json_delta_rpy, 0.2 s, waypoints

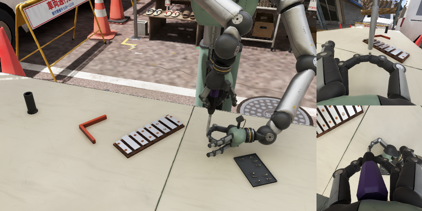R 584 48 223, -11 -9 -99, -62 78 0, 21, tips 0 -20 144, 23 77 145, 0 19 146, -23 78 145. L 586 40 74, 30 -95 0, -95 -30 0, 0, tips 0 7 129, 23 -85 142, 0 -5 130, -23 -85 142. Base. Camera 1496 111 808, -80 -24 -56, -29 96 1

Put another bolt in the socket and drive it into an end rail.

{"right": {"position": {"x": 0.6, "y": 0.1, "z": -2.3}, "rotation": {"roll": 0.1, "pitch": 0.6, "yaw": -1.8}, "grip": 0.05, "thumb": {"thumb_x": 0.0, "thumb_y": 22.5, "thumb_z": -9.4}, "index": {"index_x": 0.0, "index_y": 0.1, "index_z": -0.1}, "middle": {"middle_x": 0.0, "middle_y": -35.6, "middle_z": -19.9}, "ring": {"ring_x": 0.0, "ring_y": -0.1, "ring_z": 0.0}}, "left": {"thumb": {"thumb_x": 0.0, "thumb_y": -2.3, "thumb_z": -2.0}, "index": {"index_x": 0.0, "index_y": 0.8, "index_z": 0.0}, "middle": {"middle_x": 0.0, "middle_y": 4.4, "middle_z": -3.1}, "ring": {"ring_x": 0.0, "ring_y": -0.1, "ring_z": -0.1}}}
